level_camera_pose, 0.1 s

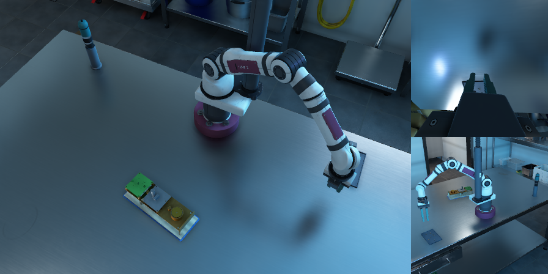R 409 1065 560, 19 97 17, -80 5 60, 20. Camera 1128, 0 82 58, 100 0 0
R602766390519597517420505560020

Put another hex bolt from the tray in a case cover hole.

R612768400513598514413505548020
